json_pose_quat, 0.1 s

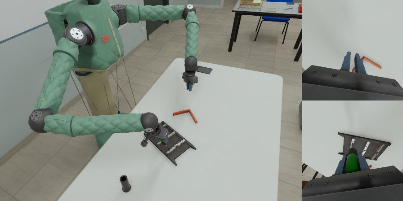R 761 -449 172, 13 33 -94, -99 2 -13, 31. L 726 81 131, 0 -1 -100, 87 -49 0, 14. Camera 1070 -1028 1011, -40 65 -65, 88 46 -8
{"right": {"position": [0.761, -0.449, 0.172], "rotation": [0.165, -0.697, 0.694, 0.071], "gripper": 0.031}, "left": {"position": [0.726, 0.081, 0.131], "rotation": [0.003, 0.863, 0.506, -0.003], "gripper": 0.014}}

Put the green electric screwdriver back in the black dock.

{"right": {"position": [0.753, -0.466, 0.202], "rotation": [0.155, -0.699, 0.695, 0.064], "gripper": 0.000}, "left": {"position": [0.726, 0.081, 0.132], "rotation": [0.003, 0.863, 0.506, -0.002]}}
